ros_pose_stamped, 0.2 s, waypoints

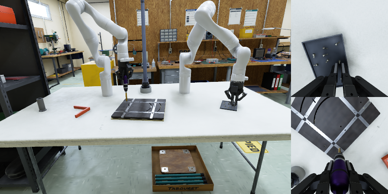R 288 -132 175, 0 0 -100, 55 -84 0, 31. L 392 579 32, 0 0 -100, 65 76 0, 8. Camera 1373 41 430, -94 -3 -33, -2 100 -4
right_pose: {position: {x: 0.2877, y: -0.1325, z: 0.1748}, orientation: {x: 0.959, y: 0.284, z: -0.002, w: 0.002}}
right_gripper: {position: 0.0309}
left_pose: {position: {x: 0.3922, y: 0.5787, z: 0.0320}, orientation: {x: -0.346, y: -0.938, z: 0.001, w: 0.001}}
left_gripper: {position: 0.0077}

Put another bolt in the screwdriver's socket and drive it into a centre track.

right_pose: {position: {x: 0.2877, y: -0.1325, z: 0.1728}, orientation: {x: 0.959, y: 0.284, z: -0.002, w: 0.002}}
right_gripper: {position: 0.0211}
left_pose: {position: {x: 0.3922, y: 0.5787, z: 0.0290}, orientation: {x: -0.344, y: -0.939, z: 0.001, w: 0.001}}
left_gripper: {position: 0.0088}
